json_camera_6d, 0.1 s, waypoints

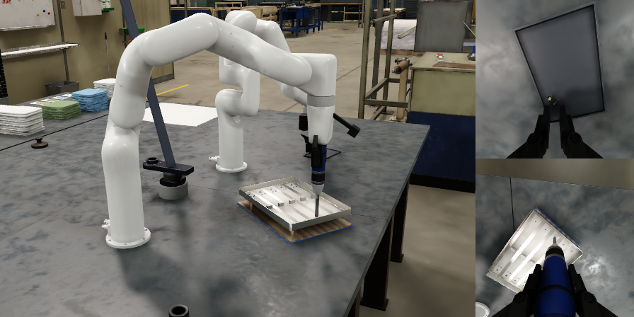R 227 -5 1388, 2 95 32, -36 30 -88, 38. L 309 -49 2101, 1 95 32, 54 26 -80, 14. Camera 1432, -1 -95 -32
{"right": {"position": [0.227, -0.005, 1.388], "rotation": [0.934, 0.097, -0.344, -0.357, 0.303, -0.884], "gripper": 0.038}, "left": {"position": [0.309, -0.049, 2.101], "rotation": [0.840, -0.185, 0.510, 0.542, 0.261, -0.799], "gripper": 0.014}}

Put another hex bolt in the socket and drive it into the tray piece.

{"right": {"position": [0.226, -0.001, 1.389], "rotation": [0.934, 0.098, -0.344, -0.357, 0.302, -0.884], "gripper": 0.001}, "left": {"position": [0.307, -0.043, 2.102], "rotation": [0.840, -0.184, 0.510, 0.542, 0.262, -0.799], "gripper": 0.014}}
